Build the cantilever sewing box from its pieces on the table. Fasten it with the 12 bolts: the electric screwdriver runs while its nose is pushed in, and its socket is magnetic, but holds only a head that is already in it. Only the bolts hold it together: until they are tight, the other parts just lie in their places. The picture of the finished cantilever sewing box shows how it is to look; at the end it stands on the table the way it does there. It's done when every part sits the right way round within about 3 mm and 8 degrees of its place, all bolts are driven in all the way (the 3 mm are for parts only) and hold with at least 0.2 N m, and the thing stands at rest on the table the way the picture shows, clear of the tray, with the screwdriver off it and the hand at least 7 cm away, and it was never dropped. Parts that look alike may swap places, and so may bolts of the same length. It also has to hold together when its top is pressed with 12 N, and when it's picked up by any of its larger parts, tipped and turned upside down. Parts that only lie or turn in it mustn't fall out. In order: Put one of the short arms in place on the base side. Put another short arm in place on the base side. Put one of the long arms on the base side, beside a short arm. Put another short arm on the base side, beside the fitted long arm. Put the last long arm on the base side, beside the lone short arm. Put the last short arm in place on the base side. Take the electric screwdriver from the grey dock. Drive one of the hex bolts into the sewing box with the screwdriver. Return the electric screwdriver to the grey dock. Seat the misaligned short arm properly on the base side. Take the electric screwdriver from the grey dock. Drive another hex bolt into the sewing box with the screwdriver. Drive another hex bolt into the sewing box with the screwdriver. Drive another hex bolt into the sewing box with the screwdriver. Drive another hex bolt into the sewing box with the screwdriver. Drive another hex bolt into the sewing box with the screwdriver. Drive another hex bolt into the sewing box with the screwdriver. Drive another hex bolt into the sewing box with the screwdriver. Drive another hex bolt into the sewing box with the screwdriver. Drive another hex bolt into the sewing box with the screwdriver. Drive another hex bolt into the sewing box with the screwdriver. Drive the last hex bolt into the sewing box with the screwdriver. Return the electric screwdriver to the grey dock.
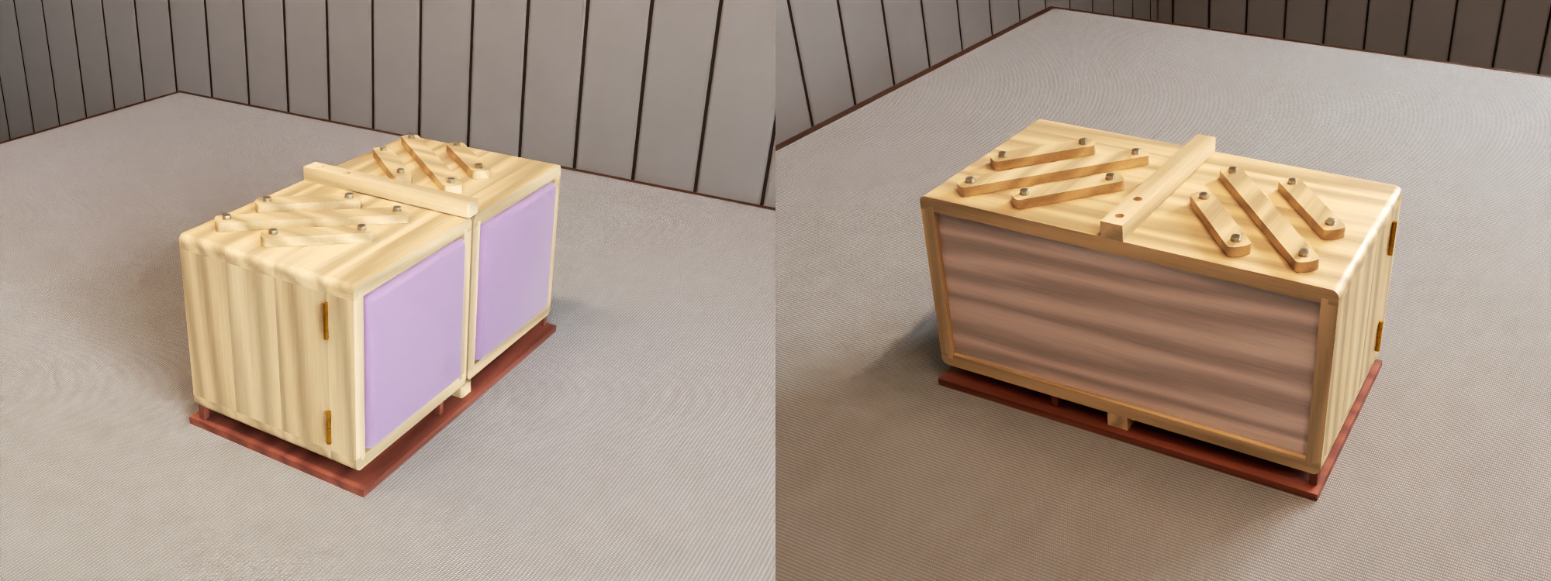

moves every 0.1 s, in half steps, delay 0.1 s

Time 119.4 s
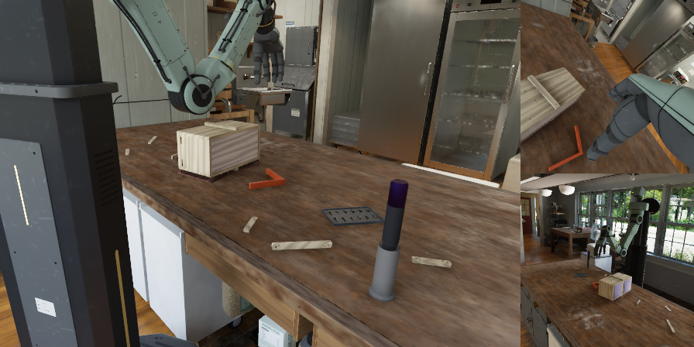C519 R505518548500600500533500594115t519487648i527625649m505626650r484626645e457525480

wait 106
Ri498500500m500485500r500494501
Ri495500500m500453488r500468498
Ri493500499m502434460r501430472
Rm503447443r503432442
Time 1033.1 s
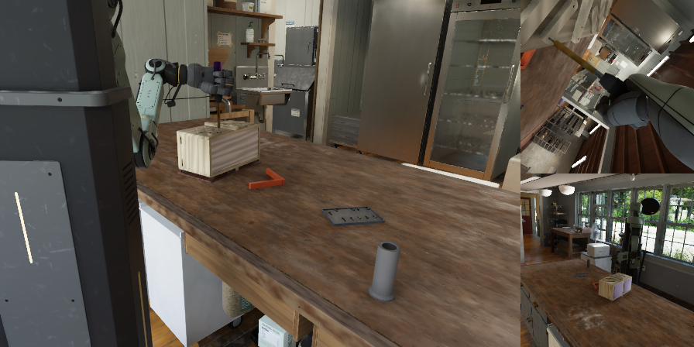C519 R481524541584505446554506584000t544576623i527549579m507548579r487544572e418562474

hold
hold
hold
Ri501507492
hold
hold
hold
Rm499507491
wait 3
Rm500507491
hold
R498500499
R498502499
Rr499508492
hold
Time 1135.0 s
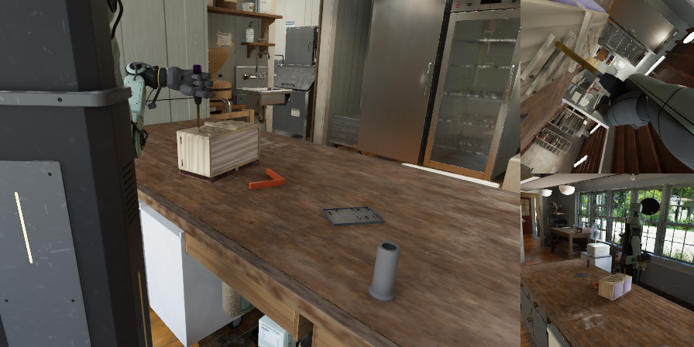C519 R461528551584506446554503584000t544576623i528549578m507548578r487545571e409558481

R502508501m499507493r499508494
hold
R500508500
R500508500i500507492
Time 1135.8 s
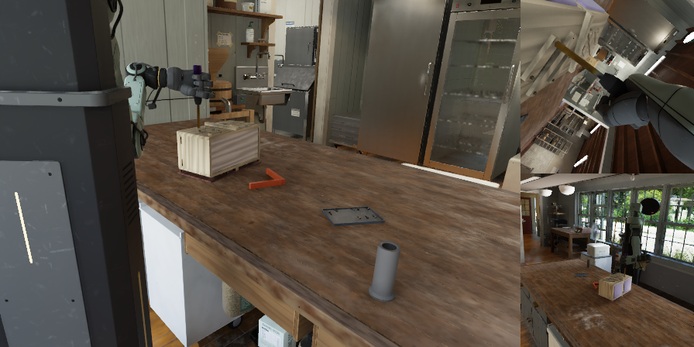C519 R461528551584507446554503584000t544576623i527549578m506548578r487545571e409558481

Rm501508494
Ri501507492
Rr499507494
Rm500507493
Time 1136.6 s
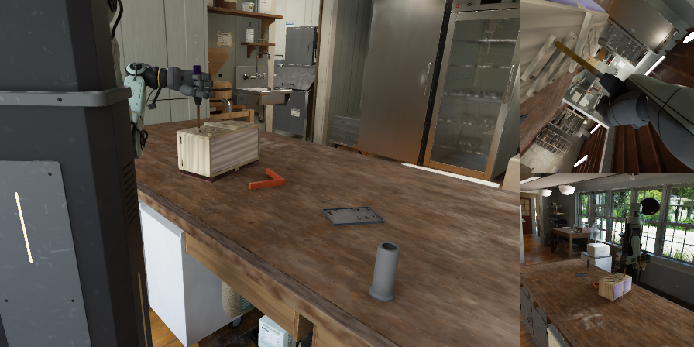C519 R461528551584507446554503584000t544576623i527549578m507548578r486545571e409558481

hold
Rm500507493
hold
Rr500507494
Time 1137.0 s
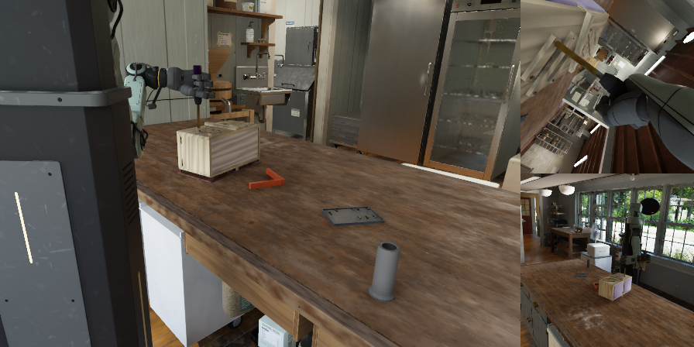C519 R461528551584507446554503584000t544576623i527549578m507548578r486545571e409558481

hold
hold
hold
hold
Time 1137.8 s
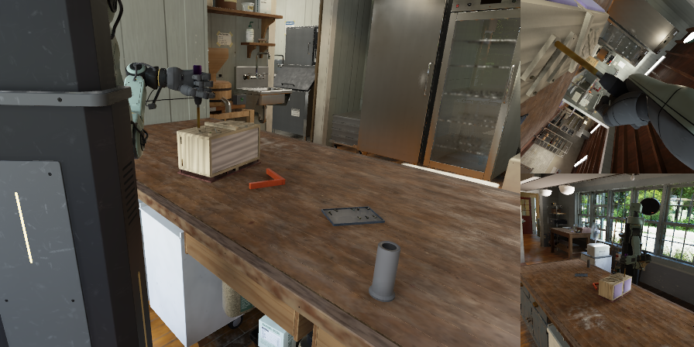C519 R461528551584507446554503584000t544576623i527549578m507548578r487545571e409558481

R502506501
R502500501i501507492
R499490502
R497482505i500507492
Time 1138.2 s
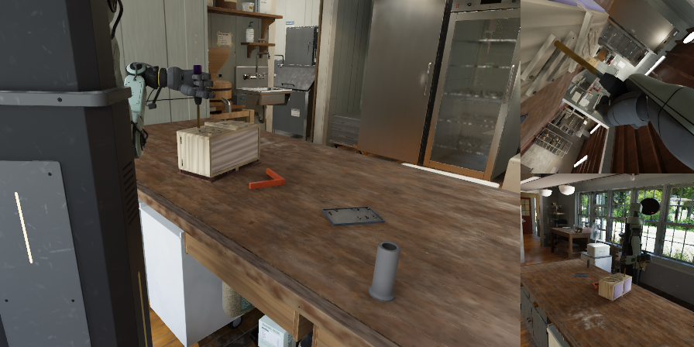C519 R461528551584506446554503584000t544576623i528549578m507548578r487545571e409558482

R494476506
R496482502
hold
hold
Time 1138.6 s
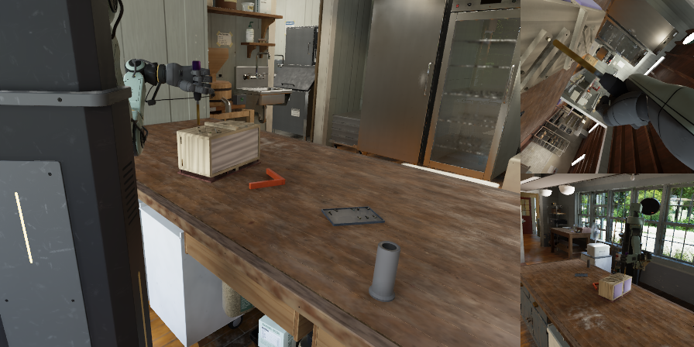C519 R460524553584504446554503584000t544576623i527549578m507548578r487545571e408556483

hold
hold
R499498497
Rr499507494
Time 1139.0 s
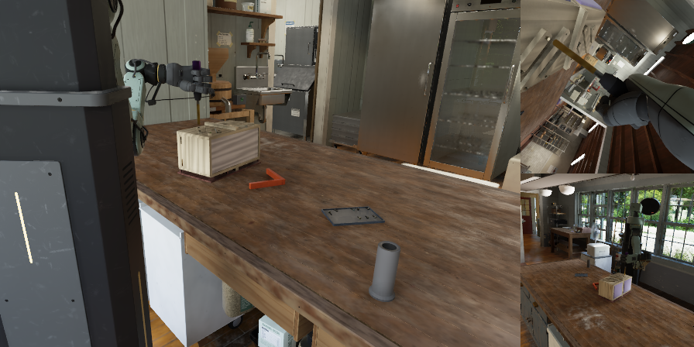C519 R460524553584504446554503584000t544576623i527549578m507548578r487545571e408556483

hold
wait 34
R502496501m500507492
R516474501492500505500r499508495
R533448500485498509500
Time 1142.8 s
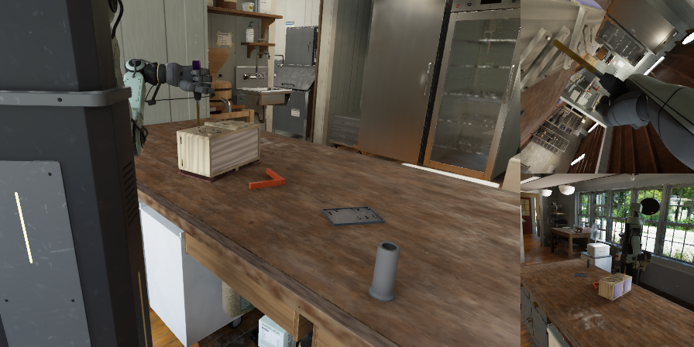C519 R460524552584504446554503584000t544576623i527549578m507548578r487545571e408556483

R551440501478498512500m500507493
R564448502473496516500
R573468501472496518500
R573488501471494517500
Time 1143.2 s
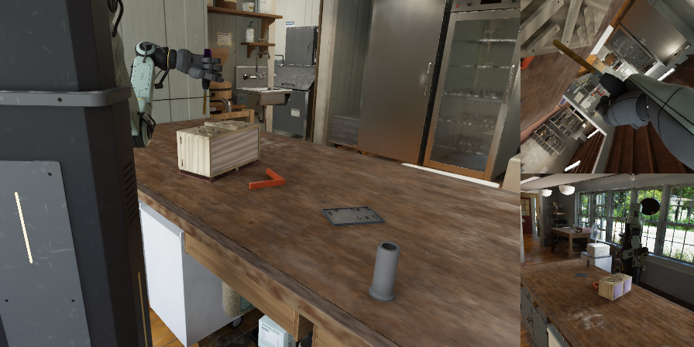C519 R471512553584502446552522582000t544576623i527549578m507548578r486545571e413551491

R573502501471492517500
R572512498472492518500
R571520495474492519500i501506492
R571528495473490521500r500507494
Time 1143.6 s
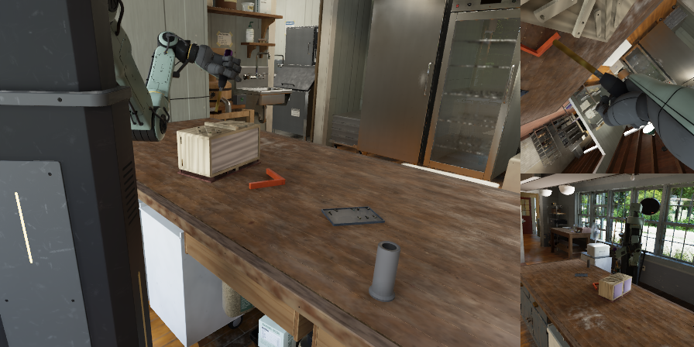C519 R488512553586501450544547576000t544576623i527549578m507548578r486545571e422548494

R569534491475490522500
R568540488476488523500
R568544488477486521500m500508494
R567546487477486521500
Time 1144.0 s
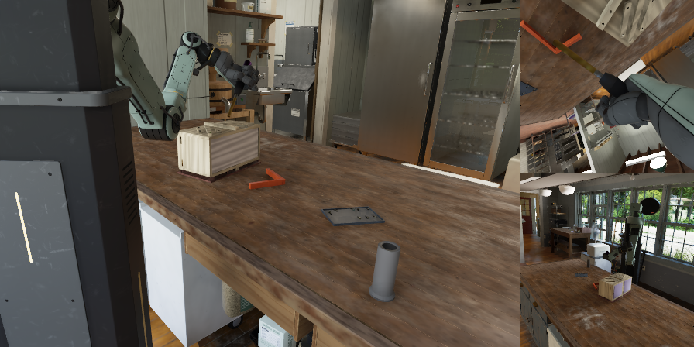C519 R503521552590504456530568567000t544576623i527549578m507548578r487545571e432547494

R564552488479484522500
R561558486479484522500
R558560482481482523500r499507494
R558560479482480524500
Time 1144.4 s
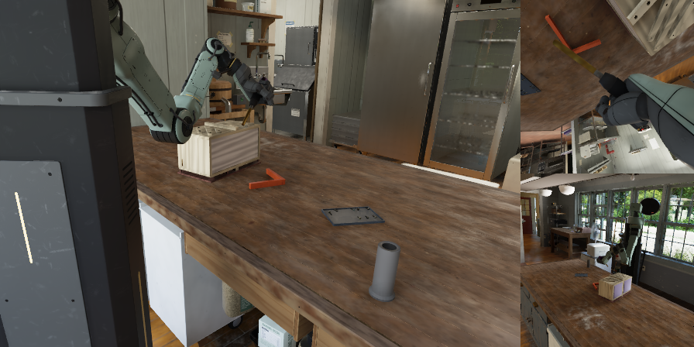C519 R518533549593511464511583555000t544576623i527549578m507548578r487545571e441548490

R557564477483480523500
R556566474486478522500
R555566473488476523500
R551564471488476523500
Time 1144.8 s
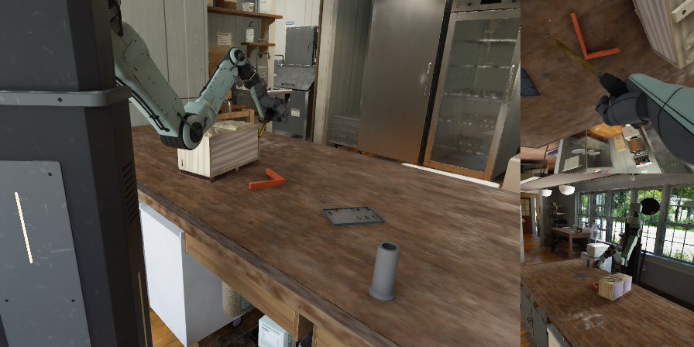C519 R531548545595523477489589543000t544576623i527549578m507548578r487545571e449551484

R549566467491476522500
R547568463493474522500
R546566460496472521500
R545564458497470520500m500507493
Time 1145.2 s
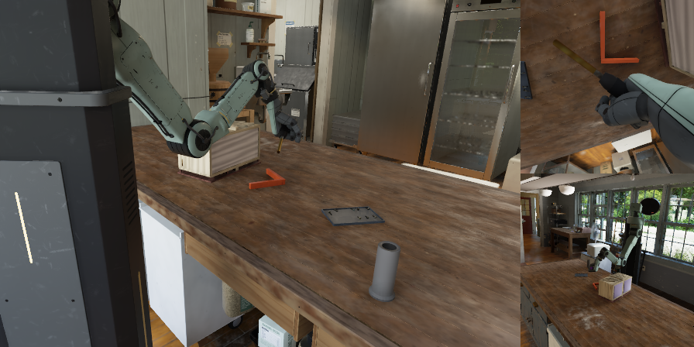C519 R542564538593536492468589532000t544576623i527549578m507548578r487545571e456554475

R545560455500468519500
R542556451503468518500
R541552445508468514500i501507492
R540552440509470513500
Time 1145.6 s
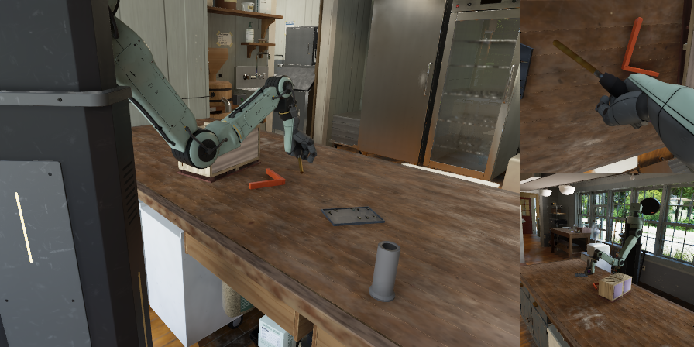C519 R552579529586549513450584522000t544576623i527549578m507548578r487545571e462557465

R534552446509474508500
R525550459508480505500
R514542478504488505500r499508495
R504528493
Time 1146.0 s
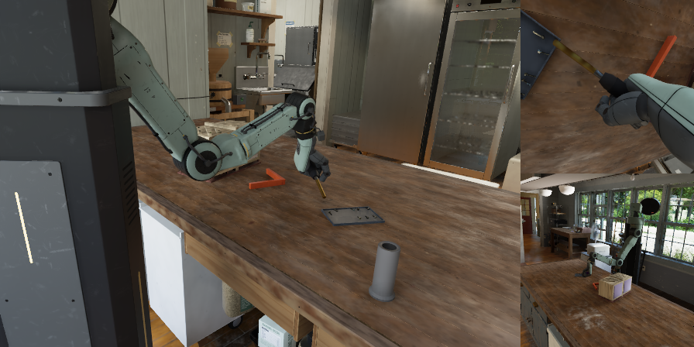C519 R559591519578552533441579517000t544576623i527549578m507548578r487545571e464561453

R498516499
hold
hold
hold
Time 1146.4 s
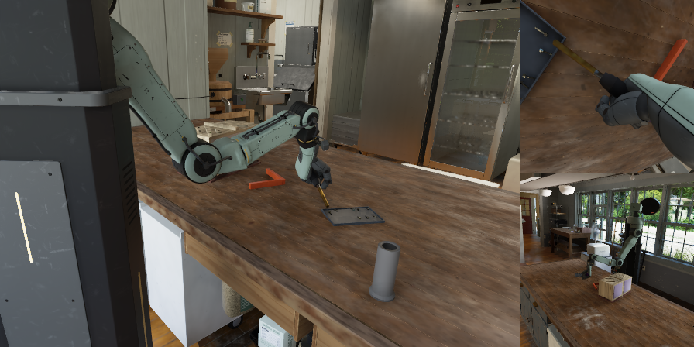C519 R560596518577552535440578516000t544576623i527549578m507548578r487545571e464561452

hold
R500498500
Ri500507492
hold
hold
Rr499507494
hold
Rm500508494
hold
hold
hold
hold
Ri501506492
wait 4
Rm500507493
hold
Rr500507494
hold
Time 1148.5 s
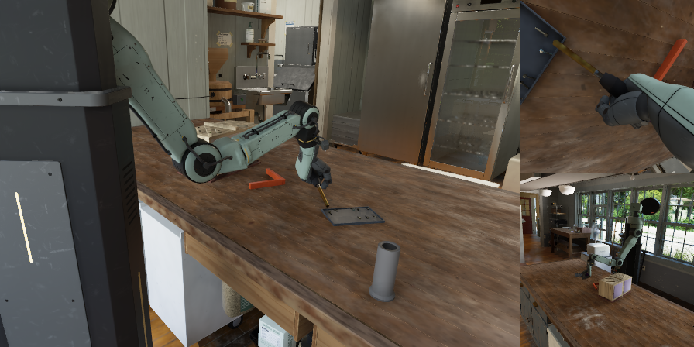C519 R560596518577553535440578516000t544576623i527549578m507548578r487545571e464561452

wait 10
Rr499508495
hold
hold
hold
hold
R498502496
R497504493499498502500
R497508489
R499508487
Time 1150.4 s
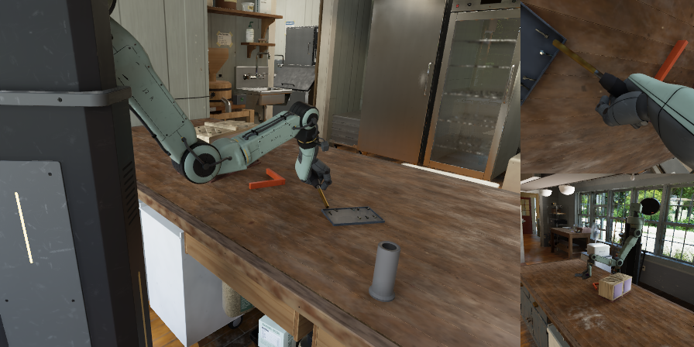C519 R559596518577553535439578515000t544576623i527549578m507548578r487545571e464562452

R500504488r499507494
R501498491m500508494
R501496491i501507492
R500496488
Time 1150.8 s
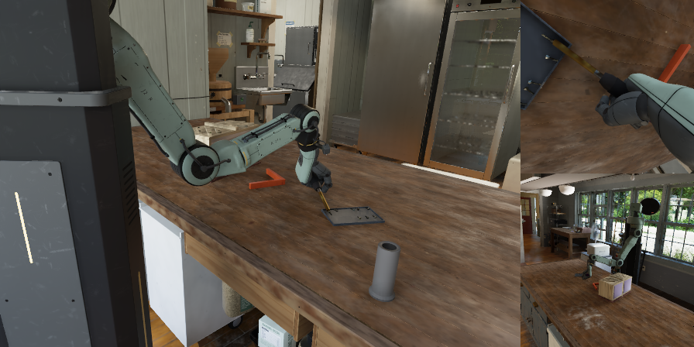C519 R560597515577553536439578515000t544576623i527549578m507548578r487545571e463563450

R503498480
R506498475
R508498472
R506498471
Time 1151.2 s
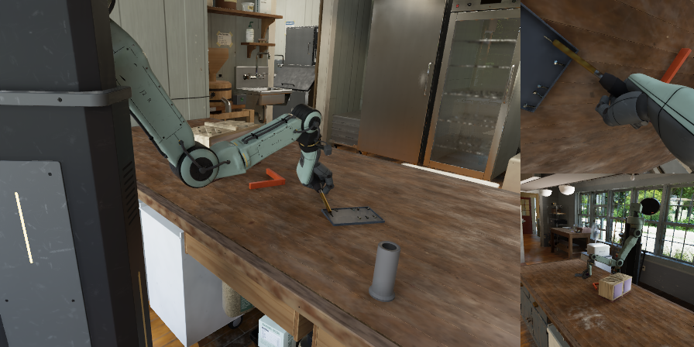C519 R560597512577553536439578515000t544576623i527549578m507548578r486545571e463563449

R506498471
R506500471
R507500474
R506498475
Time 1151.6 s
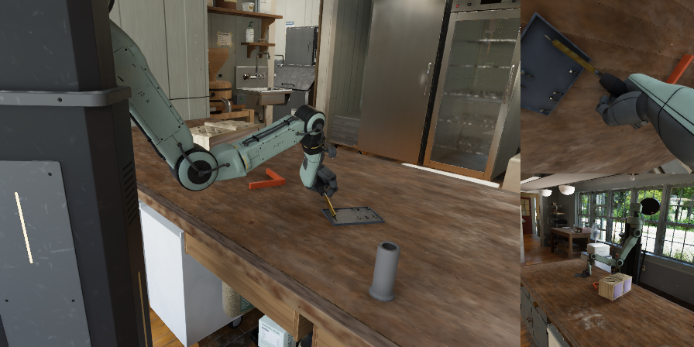C519 R562597505577553536439578515000t544576623i527549578m507548578r486545571e463564446

R503498483m500507493
R501498491
R500498500
R499500506
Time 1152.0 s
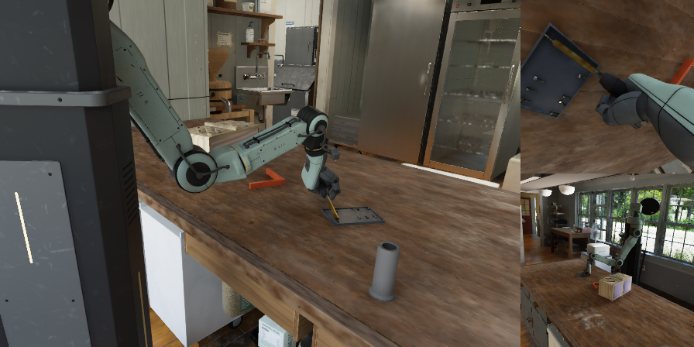C519 R563597501577553536439578515000t544576623i527549578m507548578r486545571e463564444

R497500508
R499500506
R500502504
R499504502
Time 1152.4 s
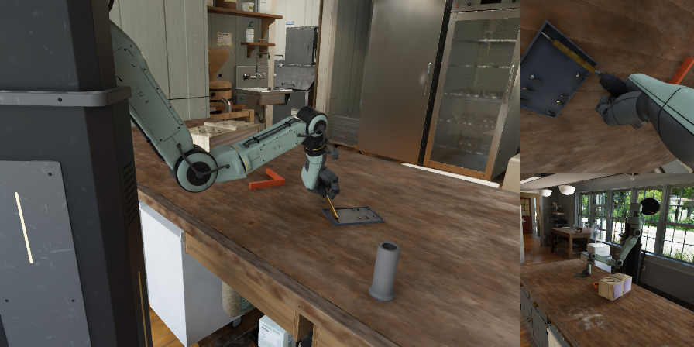C519 R563598503577553536439578515000t544576623i527549578m507548578r486545571e463564445

R498502499499498502500
hold
hold
hold
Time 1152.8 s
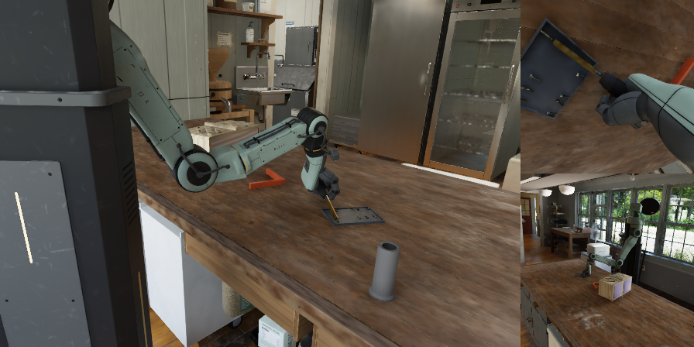C519 R563598503577553536439578515000t544576623i527549578m507548578r487545571e463564445

Rr500508495
hold
hold
hold
hold
hold
Rr499507494
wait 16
Rm499508494
hold
hold
hold
hold
Rm500508494
hold
hold
hold
R500498500
R504498500497504501500m501507493
R509496501496510500500
hold
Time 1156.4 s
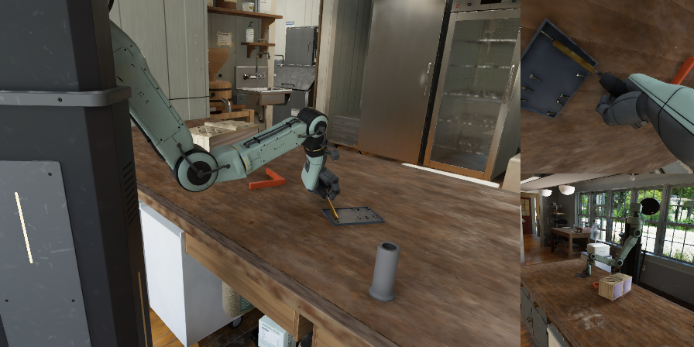C519 R563598503577553535439578515000t544576623i527549578m507548578r487545571e463564445

R501496498
R500498496
R500498496
R500498493
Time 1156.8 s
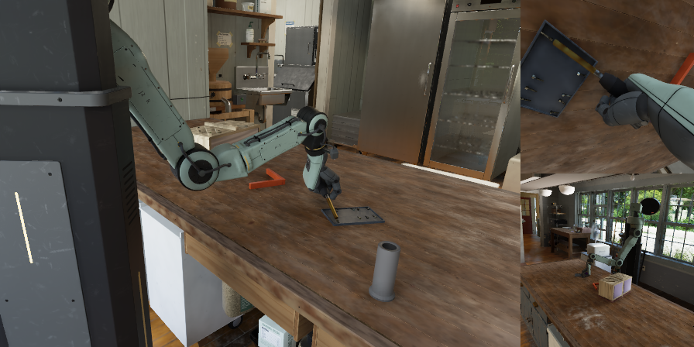C519 R564598502578553532440579516000t544576623i527549578m507548578r487545571e464564446

R500498493
R500500496m499508493
R501502498
R501502498i500507491
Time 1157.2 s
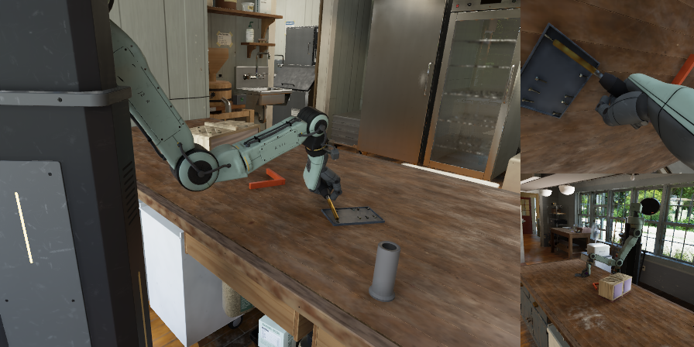C519 R565598501578553532440579516000t544576623i527549578m507548578r487545571e464564445

R500502496
R500498496
R500496496500500500500
R499494497
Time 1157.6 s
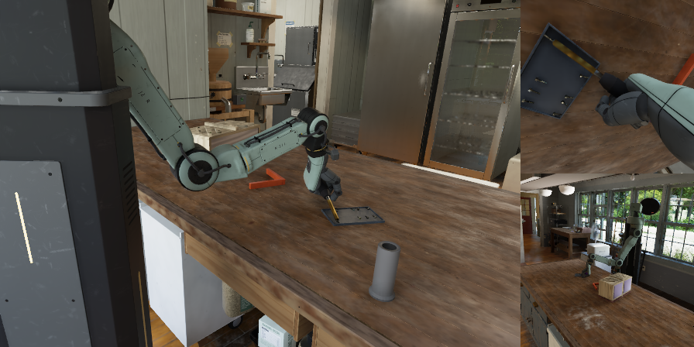C519 R565599501578553531440578516000t544576623i527549578m507548578r487545571e464564445

R497494501
R495492504i501506491
R496490507m501508494
R497490508
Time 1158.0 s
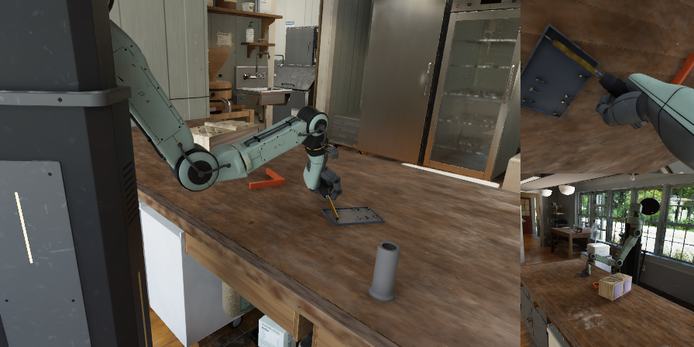C519 R564597501579553531441579516000t544576623i527549578m507548578r487545571e464564445

R499490509
R499490509i501507492
R497492508
R498494503
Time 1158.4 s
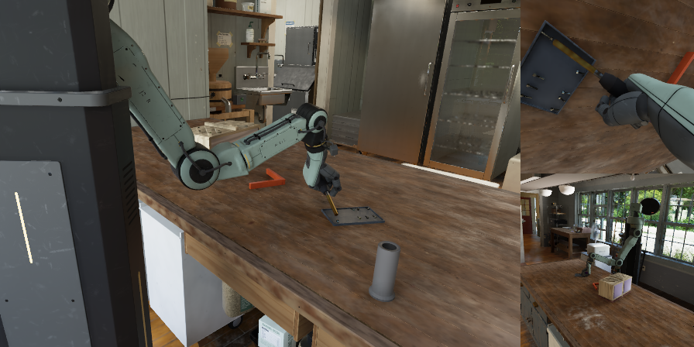C519 R564596503579553532441579516000t544576623i527549578m507548578r487545571e464563446

Rr499508495
R500498500
Rm499507493
hold
hold
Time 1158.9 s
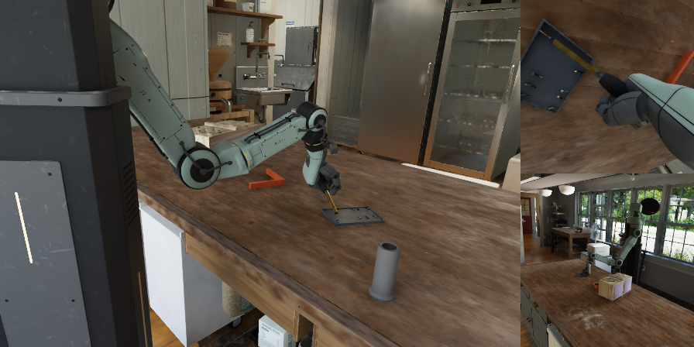C519 R564595504579553532441579516000t544576623i527549578m507548578r487545571e464563447

hold
hold
hold
Rr499507494
Rm500507493
hold
hold
hold
hold
hold
Rm501508494
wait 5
Rm500507493
hold
hold
hold
hold
Rm499508494r500508495
hold
hold
hold
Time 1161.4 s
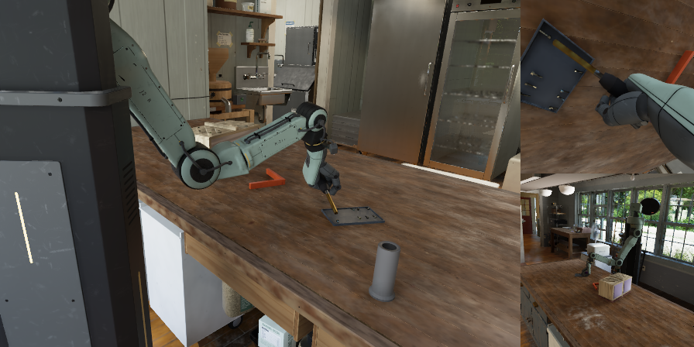C519 R564595504579553532441579516000t544576623i527549578m507548578r487545571e464563447

hold
Rm500507493r499507494
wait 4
R499502497
R499508494
R499512494501500503500
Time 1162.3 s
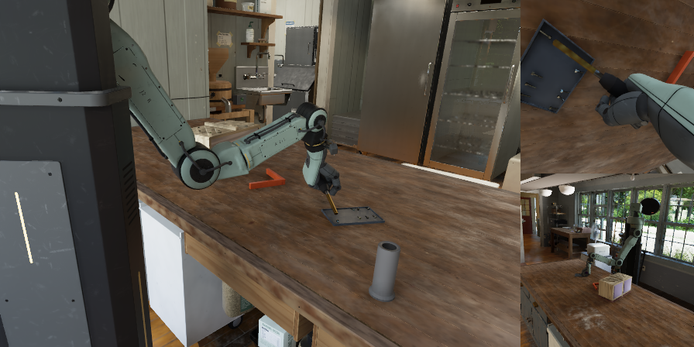C519 R564596504579553532441579516000t544576623i527549578m507548578r487545571e464563447

R499512494
R500508496
R499506497500500500500
hold
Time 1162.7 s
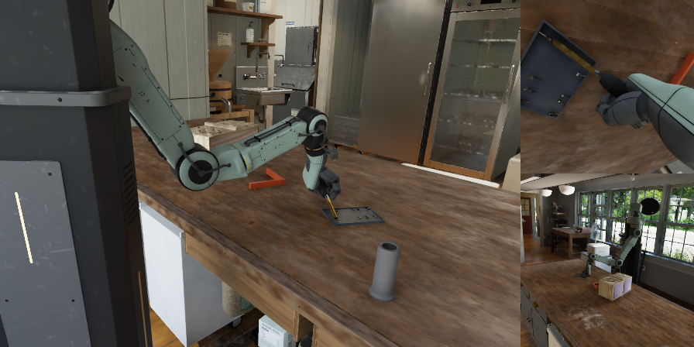C519 R564598503578553532440578517000t544576623i527549578m507548578r487545571e464564446

Rm501508493
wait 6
R500498500m500508494
hold
hold
Rm499507493
hold
hold
hold
